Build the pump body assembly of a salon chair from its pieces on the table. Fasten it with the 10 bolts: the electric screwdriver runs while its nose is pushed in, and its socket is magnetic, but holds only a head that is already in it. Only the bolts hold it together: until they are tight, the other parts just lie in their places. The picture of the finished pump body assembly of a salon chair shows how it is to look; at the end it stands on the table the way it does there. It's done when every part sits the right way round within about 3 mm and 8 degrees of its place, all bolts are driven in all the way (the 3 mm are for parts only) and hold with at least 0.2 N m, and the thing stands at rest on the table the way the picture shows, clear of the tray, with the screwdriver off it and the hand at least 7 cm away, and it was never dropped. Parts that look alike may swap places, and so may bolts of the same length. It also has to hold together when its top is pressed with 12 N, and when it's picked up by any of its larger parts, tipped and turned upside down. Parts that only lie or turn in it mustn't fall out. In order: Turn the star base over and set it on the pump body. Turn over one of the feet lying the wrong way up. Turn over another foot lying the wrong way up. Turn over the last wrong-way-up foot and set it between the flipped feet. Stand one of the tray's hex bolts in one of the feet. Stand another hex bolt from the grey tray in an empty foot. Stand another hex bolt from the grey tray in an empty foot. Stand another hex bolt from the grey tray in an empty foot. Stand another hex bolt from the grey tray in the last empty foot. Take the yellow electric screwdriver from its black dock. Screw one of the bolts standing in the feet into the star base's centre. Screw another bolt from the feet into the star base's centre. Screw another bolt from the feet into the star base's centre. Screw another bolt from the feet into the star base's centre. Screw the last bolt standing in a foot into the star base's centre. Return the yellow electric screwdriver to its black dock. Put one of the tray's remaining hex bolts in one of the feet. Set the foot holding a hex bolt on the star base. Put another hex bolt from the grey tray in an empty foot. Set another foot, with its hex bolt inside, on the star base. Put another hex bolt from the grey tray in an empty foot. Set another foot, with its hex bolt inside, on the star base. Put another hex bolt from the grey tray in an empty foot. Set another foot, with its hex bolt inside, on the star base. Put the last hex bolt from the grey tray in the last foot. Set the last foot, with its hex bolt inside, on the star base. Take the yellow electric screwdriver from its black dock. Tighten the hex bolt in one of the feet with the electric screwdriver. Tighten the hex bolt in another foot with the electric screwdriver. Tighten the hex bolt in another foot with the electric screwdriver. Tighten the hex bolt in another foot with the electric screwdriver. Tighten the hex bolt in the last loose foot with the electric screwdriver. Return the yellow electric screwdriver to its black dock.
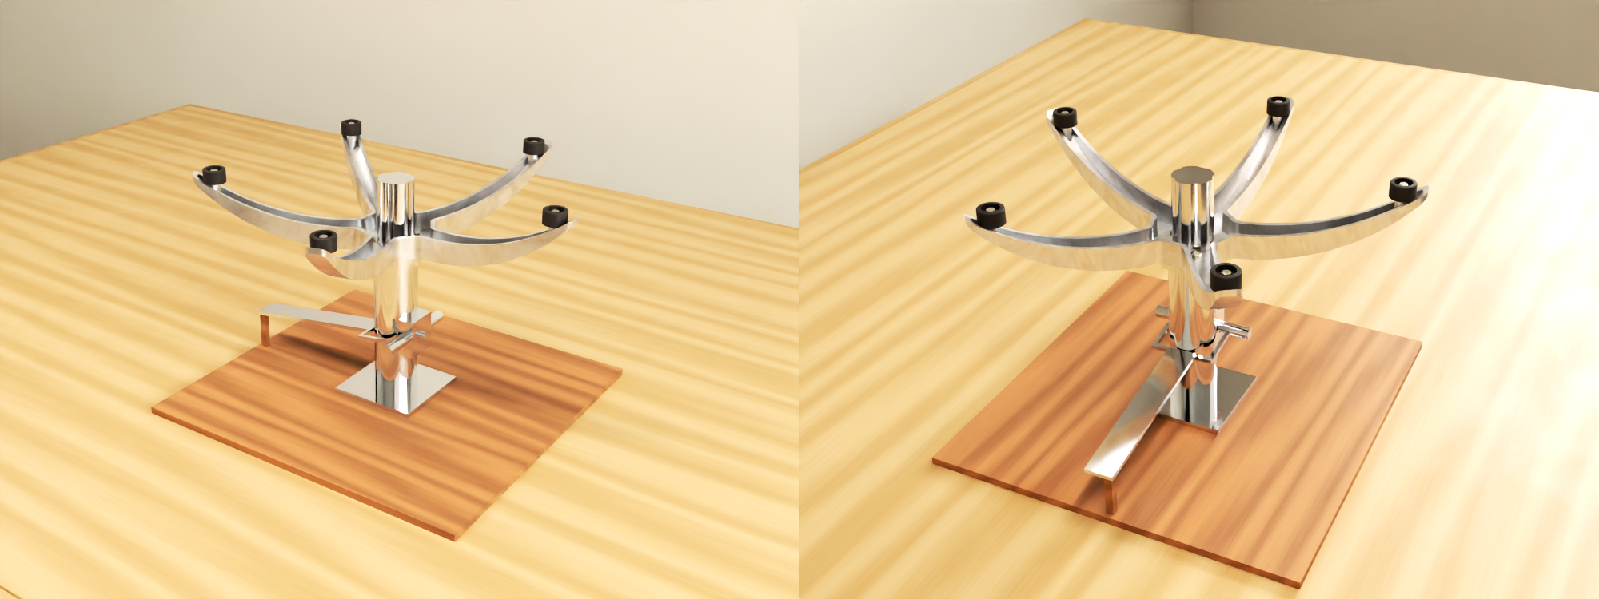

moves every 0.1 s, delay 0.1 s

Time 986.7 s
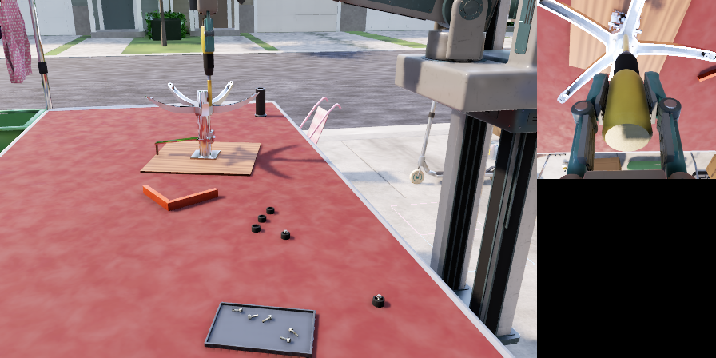C522 R461534586501600500519500402034e484483584

hold
hold
hold
hold
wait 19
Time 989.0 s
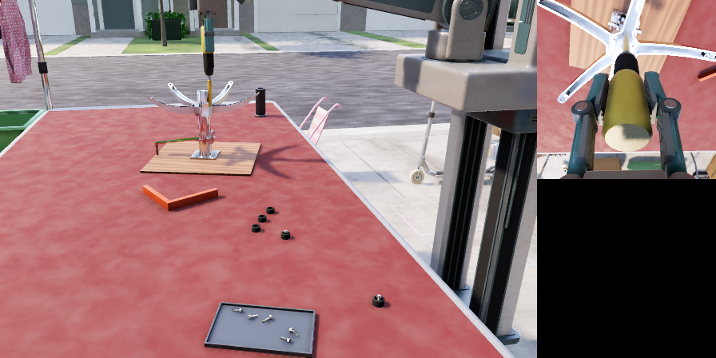C522 R461534586501600500519500402034e484483584

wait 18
R500500500
R501502501500500501500
R501503501
R501505501
R500504500
hold
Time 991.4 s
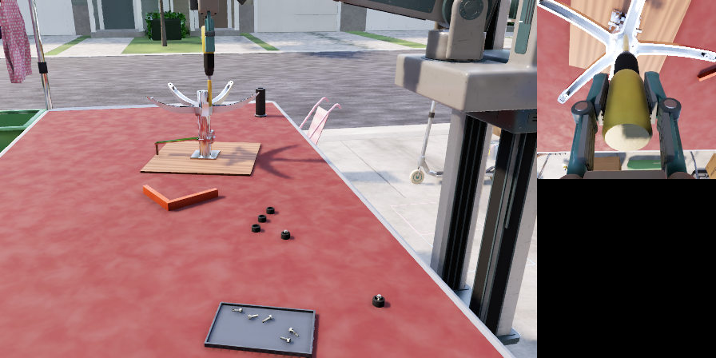C522 R461534586500600500519500402034e485483584

hold
hold
R500503500
hold
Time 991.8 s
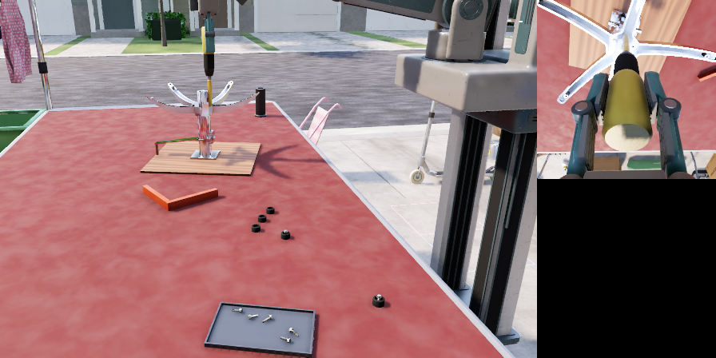C522 R461534586500600500519500402034e485483584

hold
R500503500
hold
hold
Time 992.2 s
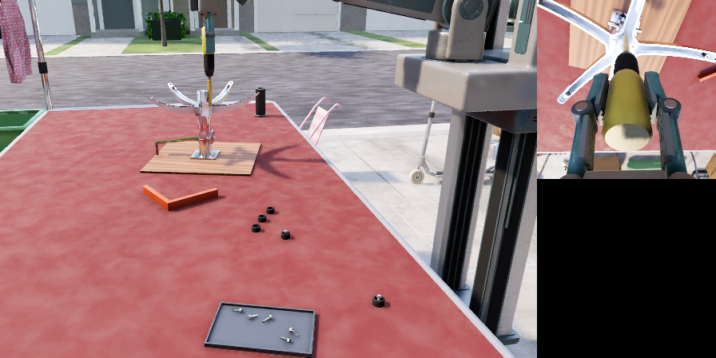C522 R461534586500600500519500402034e485484584

R500503500
hold
hold
R500503500
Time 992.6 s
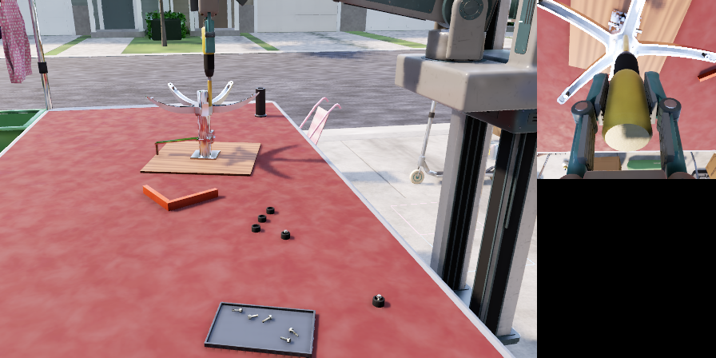C522 R461534586500600500519500402034e485484584

hold
hold
R500503500
hold
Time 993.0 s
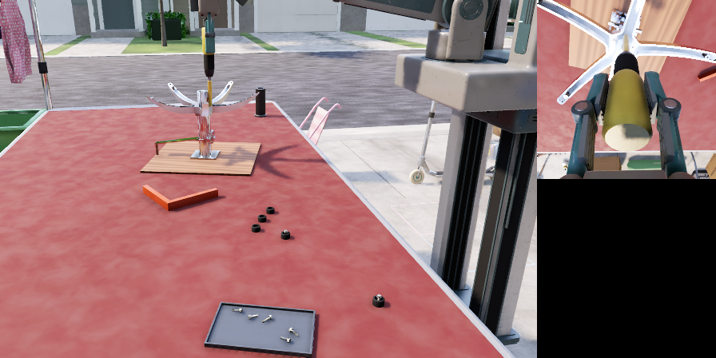C522 R461534586500600500519500402034e485484584

R499504500
hold
R499503500
hold
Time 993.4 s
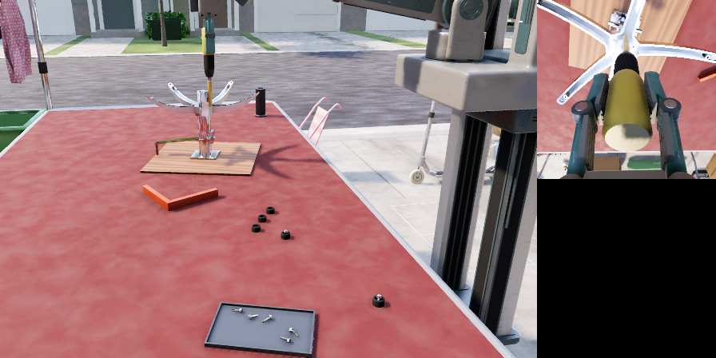C522 R461535586500600500519500402034e485484584

R500503500
hold
hold
hold
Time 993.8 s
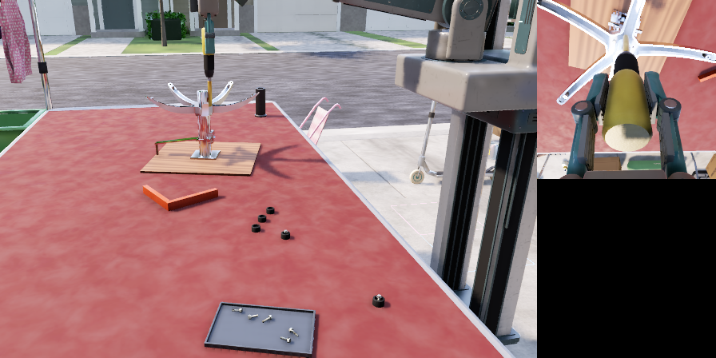C522 R461535586500600500519500402034e485484584

R500503500
hold
R500504500
hold
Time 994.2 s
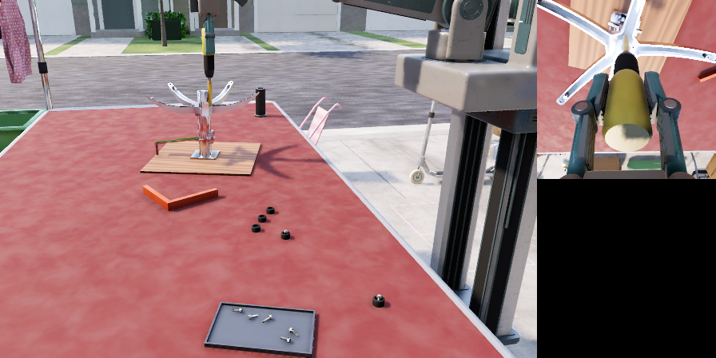C522 R461535586500600500519500402034e485484584

hold
hold
hold
hold
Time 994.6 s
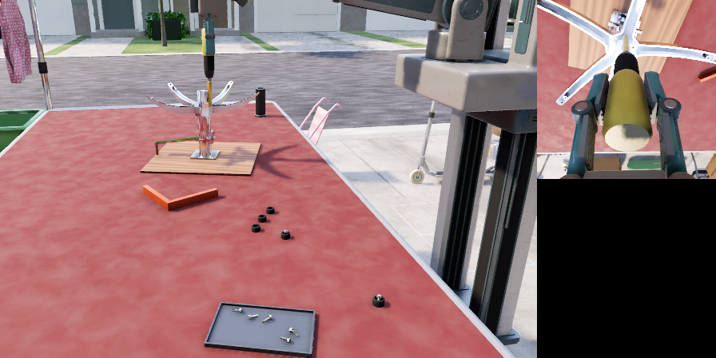C522 R461535586500600500519500402034e485484584

hold
hold
hold
hold
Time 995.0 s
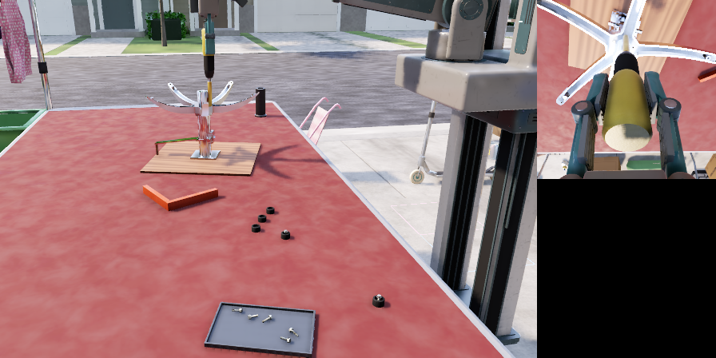C522 R461535586500600500520500402034e485484584

hold
hold
hold
hold
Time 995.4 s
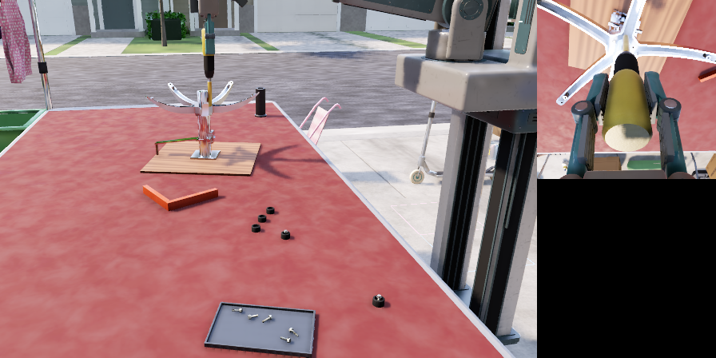C522 R461535586500600500519500402034e485484584

hold
hold
hold
hold
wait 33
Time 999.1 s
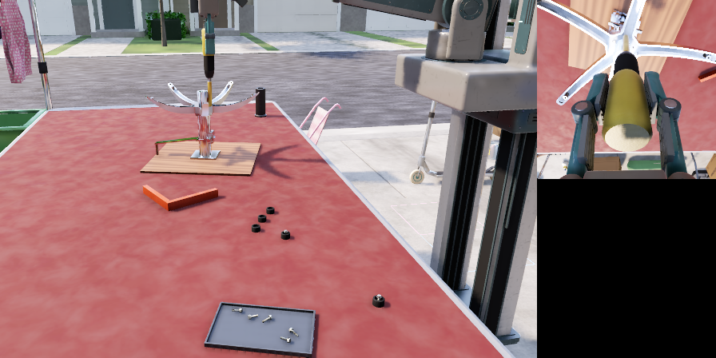C522 R461535586500600500519500402034e485484584

hold
hold
hold
hold
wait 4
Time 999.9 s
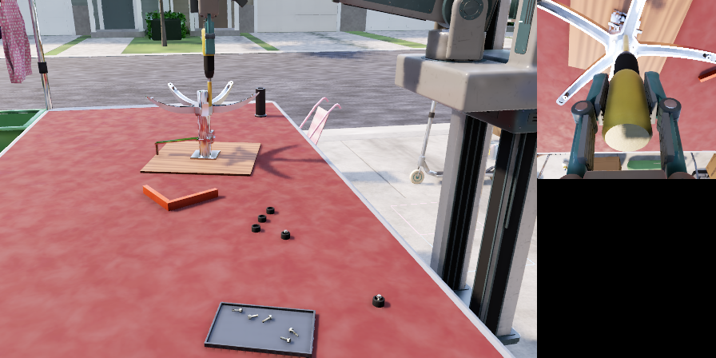C522 R461535586500600500519500402034e485484584

hold
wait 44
R500502500
R500500501
R500497501
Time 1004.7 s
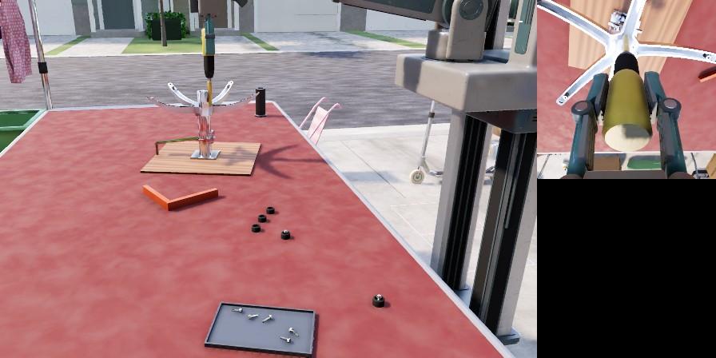C522 R461535586500600500519500402034e485484584

R500495501
R500491500
R500486500
R501479500
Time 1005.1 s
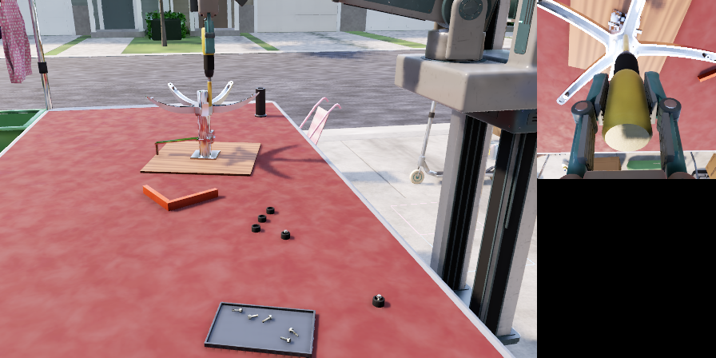C522 R461534586500600500519500402034e485484584

R502475499
R503470499
R504465499
R504465497
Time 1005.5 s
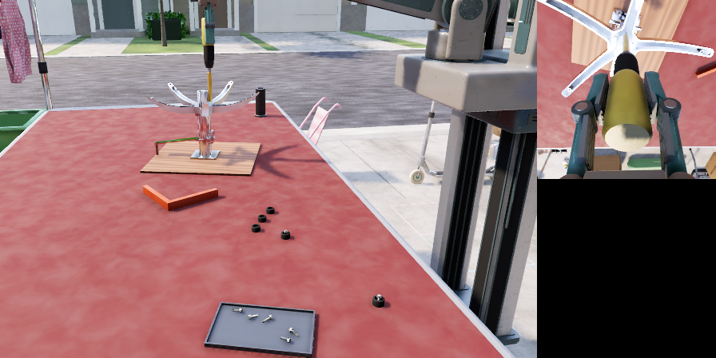C522 R462526586500600500519500402034e486475584

R504468493
R508479481
R513491467
R518503453
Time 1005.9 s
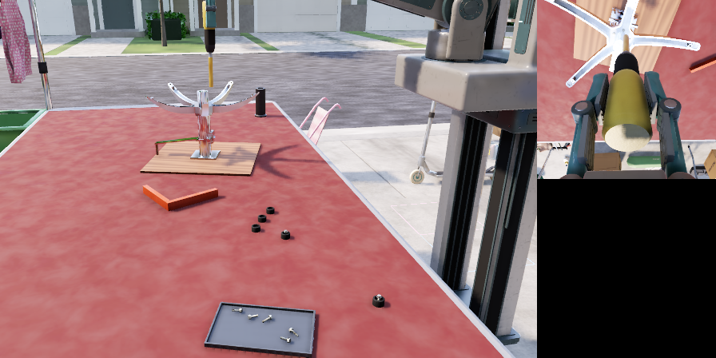C522 R463517583500600500519500402034e488469580

R521510444
R523514440
R523517439499499500500
R523518439
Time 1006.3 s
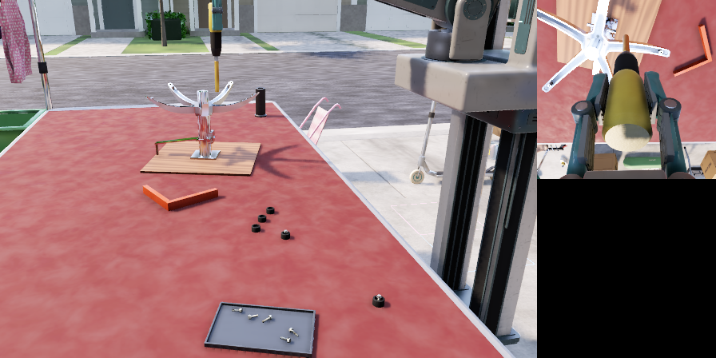C522 R470520566500600501519501402034e495472565

R523519438
R521519438499499499500
R521519438
R522520438
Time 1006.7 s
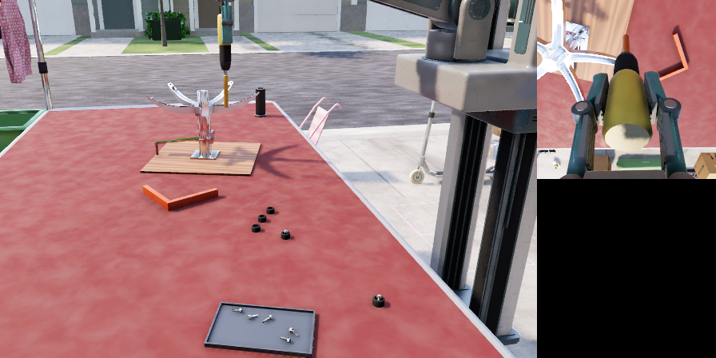C522 R477526546500600500520500402034e501478549

R525520437500499500500
R526521437
R527521437
R525522439499499500500
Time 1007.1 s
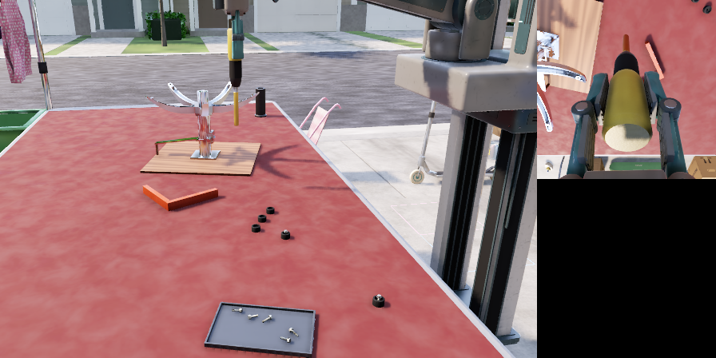C522 R484532529500600500521500402034e507482536

R524521439
R523520439499498500500
R524520439
R523520439
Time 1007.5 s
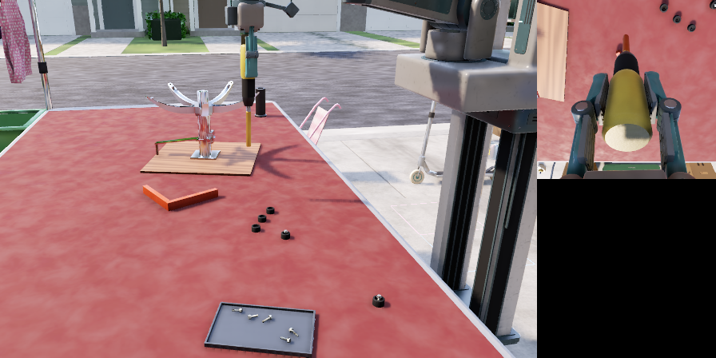C522 R493540507500600500522500403034e516490516

R523520440
R522521439
R522521440499499499500
R521521441
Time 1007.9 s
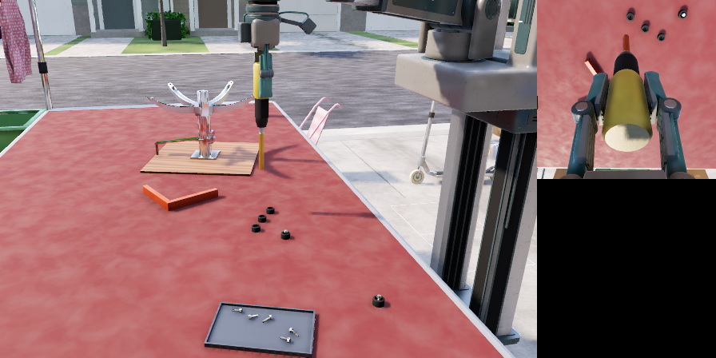C522 R500546490500600500523500403034e520494504

R520520444
R519518449
R517517456
R514516466
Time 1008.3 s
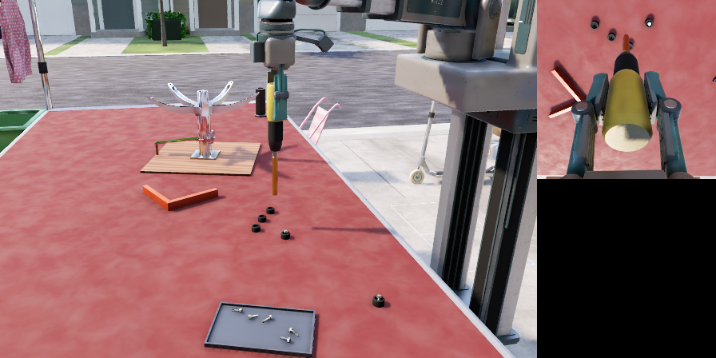C522 R507554470501600499524499403034e526501485

R510516476
R506512486
R503507494
R501502498
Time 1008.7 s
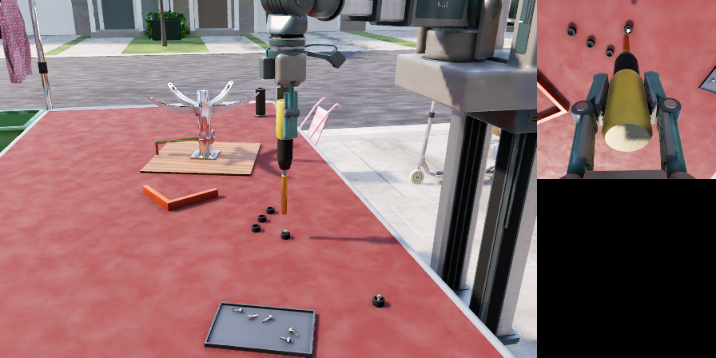C522 R510559462501600499524499403034e528504480

hold
hold
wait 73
R501502500
R501506500
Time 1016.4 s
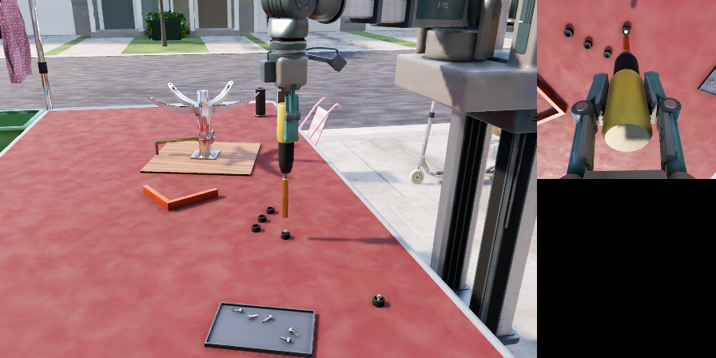C522 R511559462501600499524499403034e528505480

R502511500
R501514500
R501513500
R501511500
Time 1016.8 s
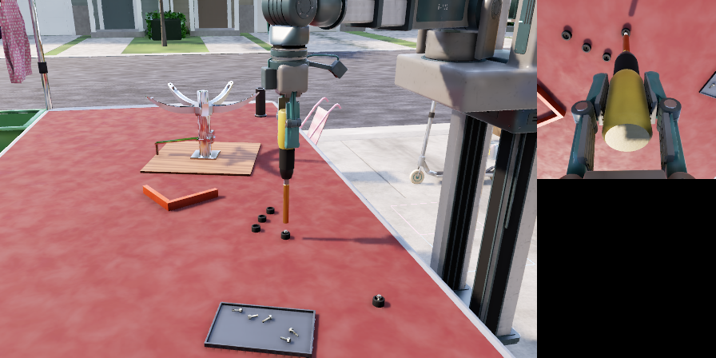C522 R511563462501600499524499403034e528507480

R500507500
R500504500
R500502500
hold
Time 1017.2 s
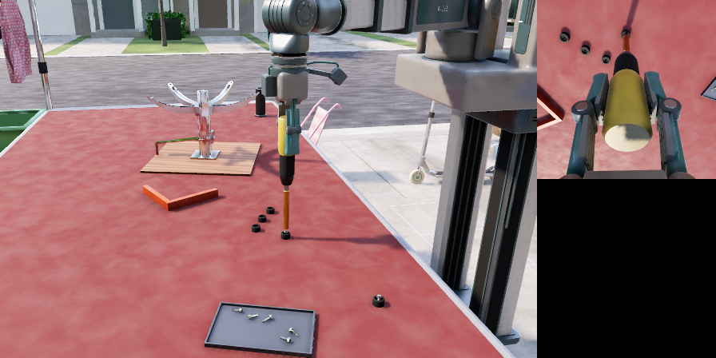C522 R511565462501600499524499403034e528510480

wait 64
R500500500
R500501500
R500502500
R500502500
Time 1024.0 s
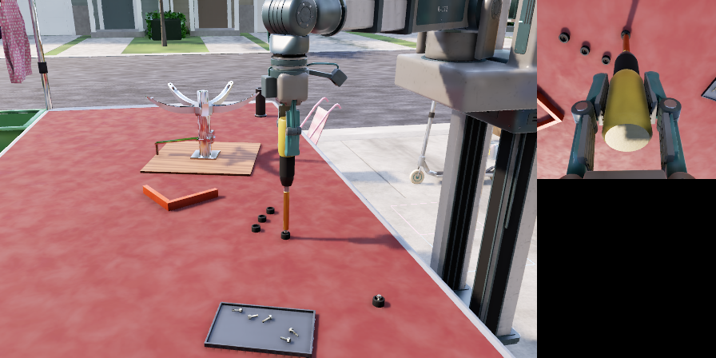C522 R511566462501600499524499403034e528511480

R500502500500492500500
R499501501500477500500
R501501501500462501500
R500501503499453501500
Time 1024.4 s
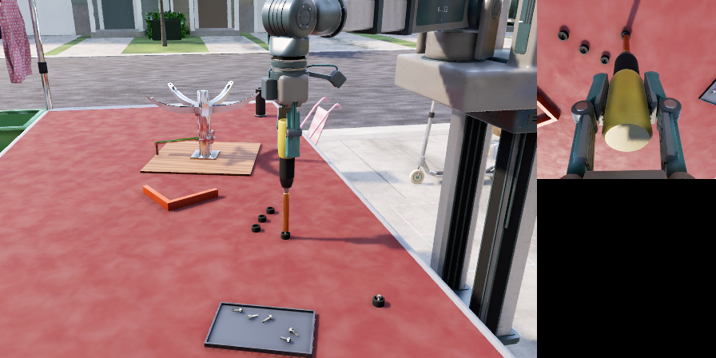C522 R511567462501600499531499405034e528511480

R500501502499450501500
R499500501499448500500
R498500501499448500500
R498499501499448500500
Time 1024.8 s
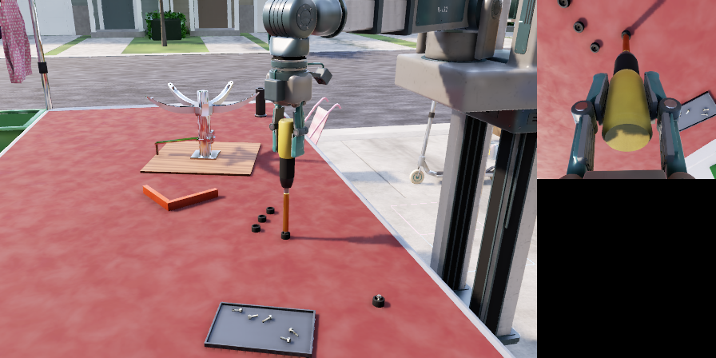C522 R511567463501600499579499439034e528511481

R500499501500462501500
R501499501500492501500
R501500499501522500500
R502500499500542500500
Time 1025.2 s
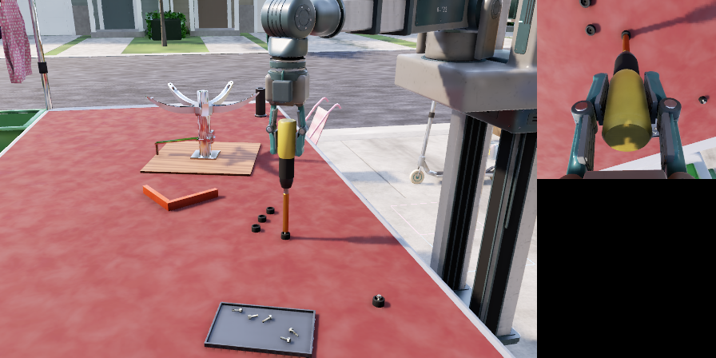C522 R511567463500600499595499469034e528511481

R501500499500549499500
R500501499500551499500
R500501497501552499500
R500500497501552499500
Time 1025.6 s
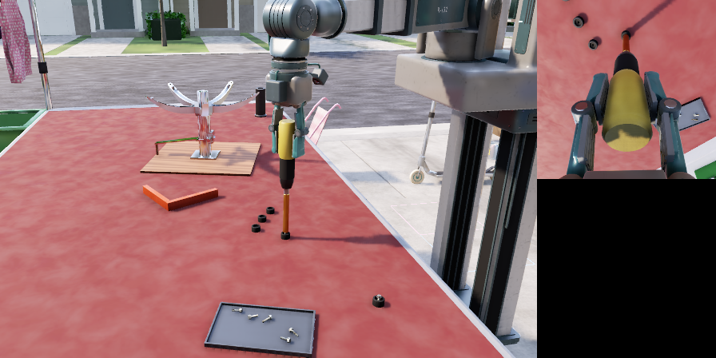C522 R511567463501600499572499430034e528512481

R501500497501545500500
R501500500500530500500
R500500500500516500500
R500500500
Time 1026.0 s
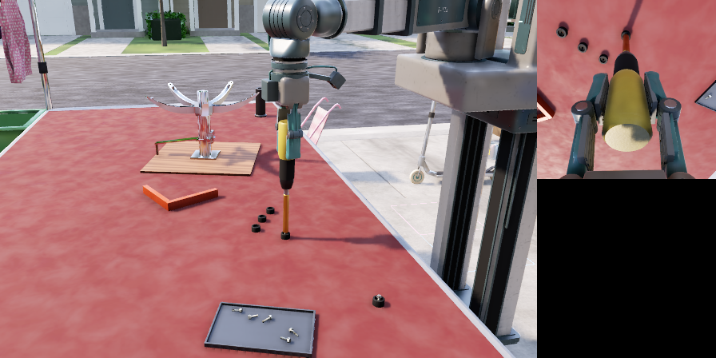C522 R511567462501600499527499404034e528512480

hold
hold
hold
hold
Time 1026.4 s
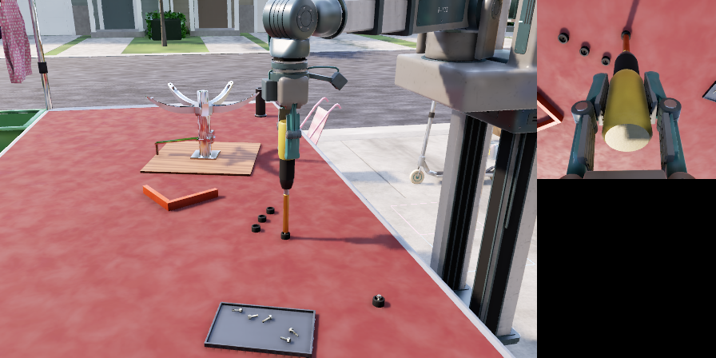C522 R511567462501600499524499403034e528512480

hold
hold
hold
hold
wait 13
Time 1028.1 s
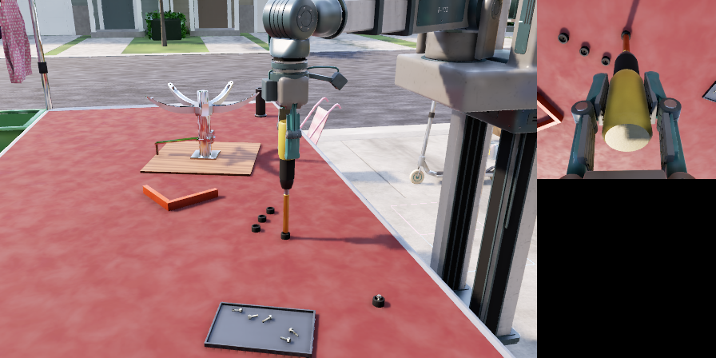C522 R511567462501600499524499403034e528512480

hold
hold
hold
hold
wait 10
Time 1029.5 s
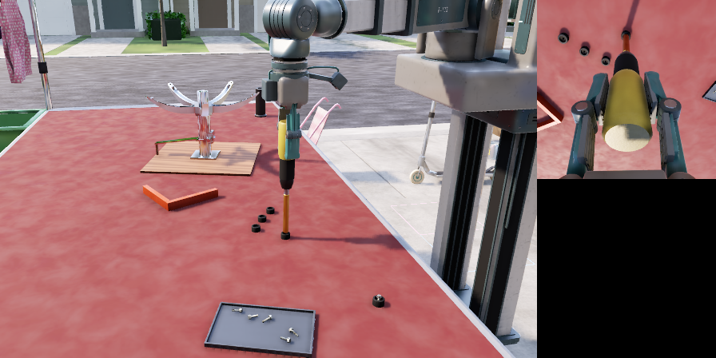C522 R511567462501600499524499403034e528512480

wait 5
R500498500
R500495500
R500489500
R500483500
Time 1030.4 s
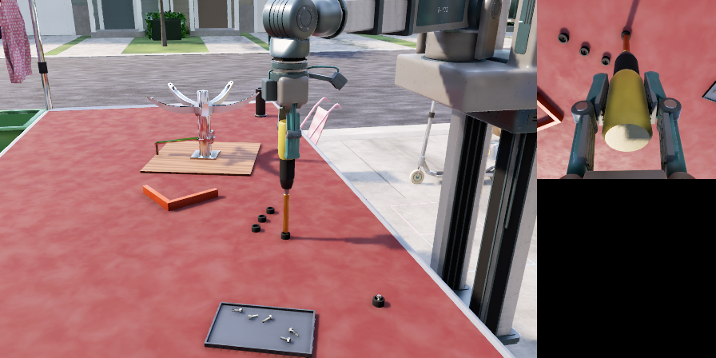C522 R511567462501600500524499403034e528511480

R500479500
R500478501
R500481501
R500485501
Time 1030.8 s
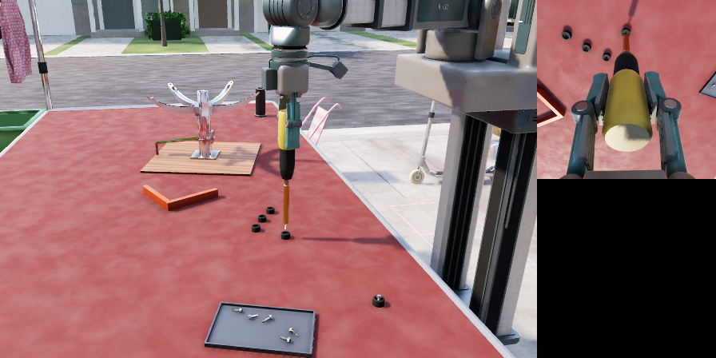C522 R511561462501600499524499403034e528507480

R500491500
R500494500
R500497500
hold
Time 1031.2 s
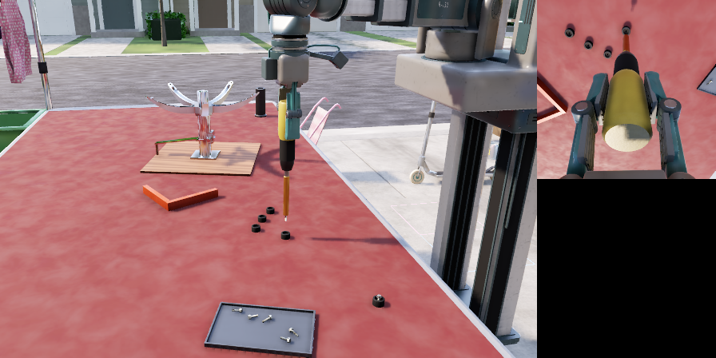C522 R511558462501600499524499403034e528503480

hold
hold
hold
hold
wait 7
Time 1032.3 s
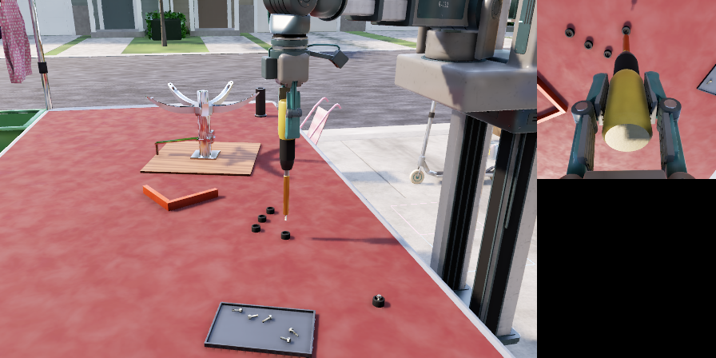C522 R511558462501600499524499403034e528503480

hold
hold
hold
hold
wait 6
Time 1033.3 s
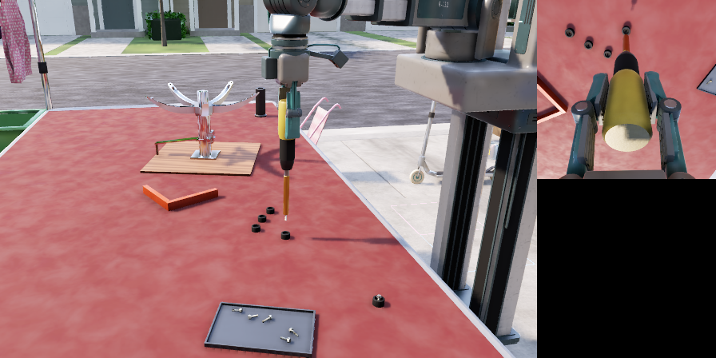C522 R511558462501600499524499403034e528503480

hold
hold
hold
hold
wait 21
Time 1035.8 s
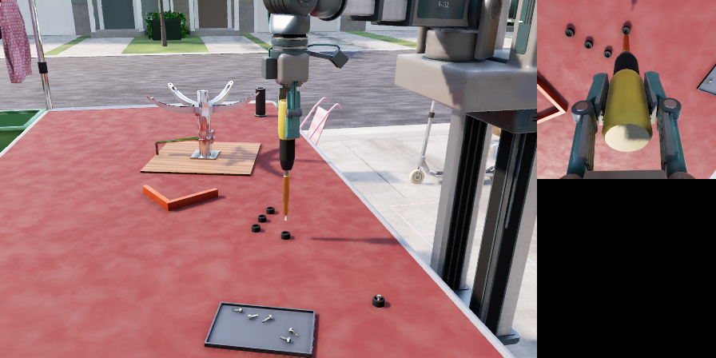C522 R511558462501600499524499403034e528503480

hold
hold
hold
hold
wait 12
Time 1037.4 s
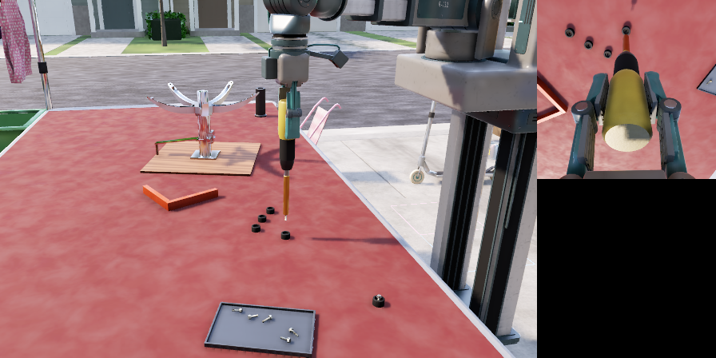C522 R511558462501600499524499403034e528503480

hold
hold
hold
hold
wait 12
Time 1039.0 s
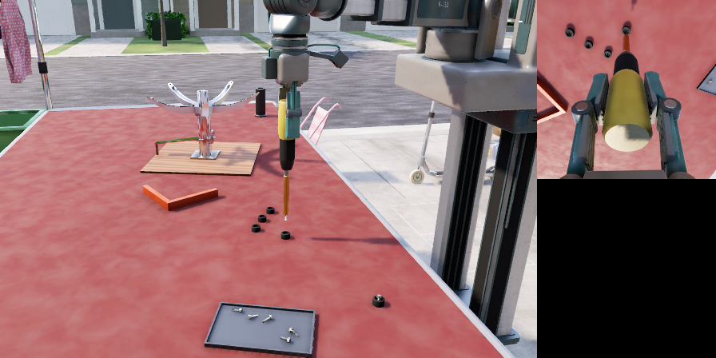C522 R511558462501600499524499403034e528503480

hold
hold
hold
hold
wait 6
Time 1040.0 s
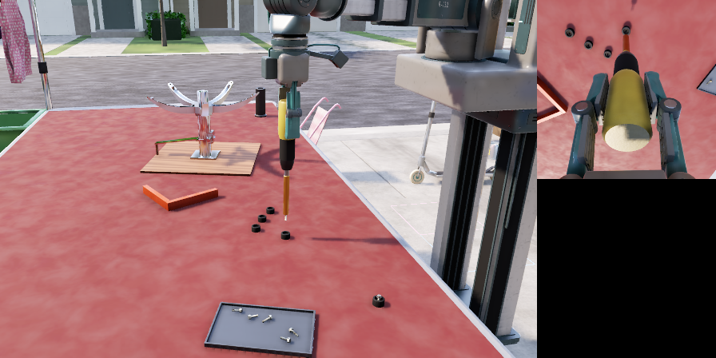C522 R511558462501600499524499403034e528503480

R500497502
R500491508500501500500
R500483516500502500500
R500479530500505500500
R499477544500507500500
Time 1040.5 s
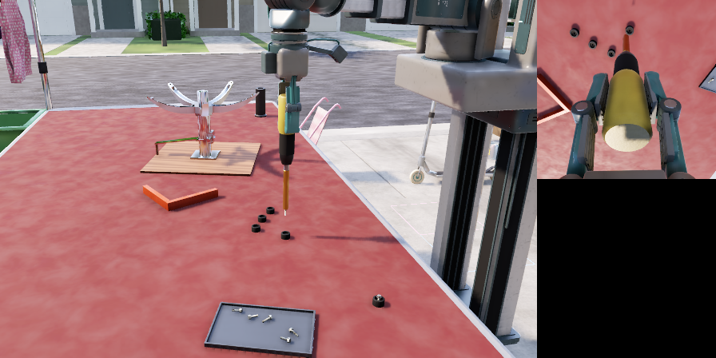C522 R511555465501600499523499403034e528502482

R499478556500510500500
R498477563500513500500
R498478566500516500500
R497478565501517500500
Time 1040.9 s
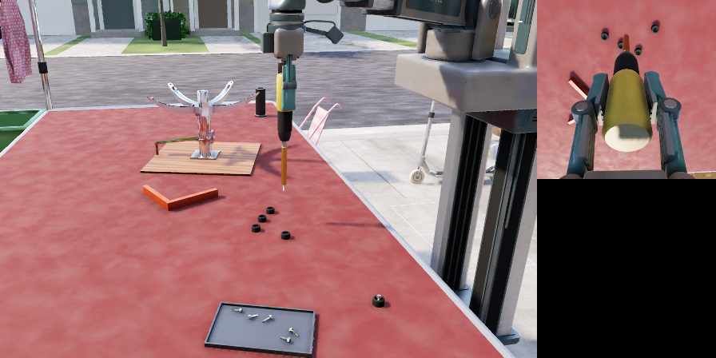C522 R510548482501600499512499401034e529496496

R495480566501519500500
R493481565501520500500
R489482564501521500500
R485481565500522500500
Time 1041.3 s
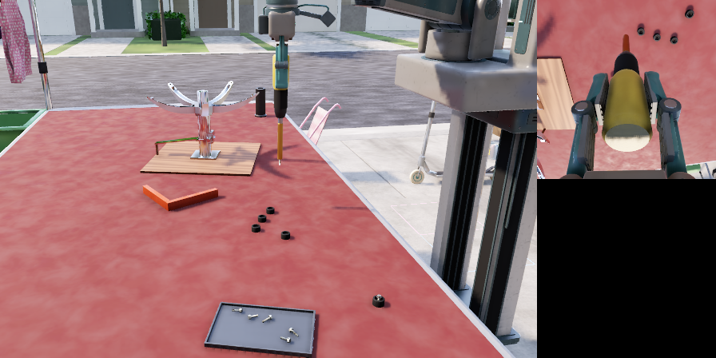C522 R508542503501600499491499400034e529491514

R482479563501523501500
R479478562501523501500
R475478561501523500500
R473479561500523500500
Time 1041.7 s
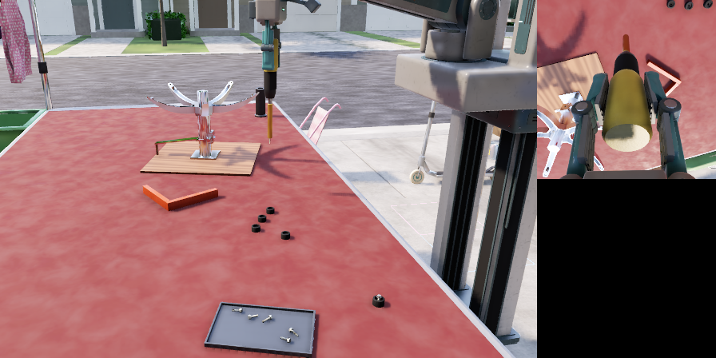C522 R501534525500600499464499407034e523485534

R470480560500523500500
R468481558501523500500
R465481556501523500500
R462480555501522500500
